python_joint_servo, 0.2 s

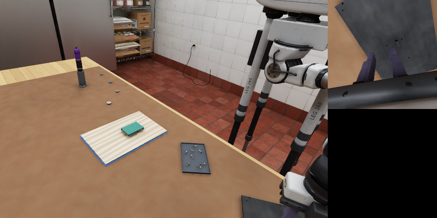R joints -72 99 91 86 80 90 -36, 740 268 113, -1 -1 -100, -37 93 -1, 28. Torso joints 555. Base. Camera 1116 232 529, -59 -61 -52, -74 67 6
arm.servo_j([-1.254, 1.729, 1.583, 1.507, 1.403, 1.573, -0.633])
arm.gripper.move(0.028)
torso.move(0.555)
base.move(0.000, 0.000, 0.000)

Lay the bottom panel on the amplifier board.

arm.servo_j([-1.279, 1.689, 1.634, 1.467, 1.446, 1.519, -0.728])
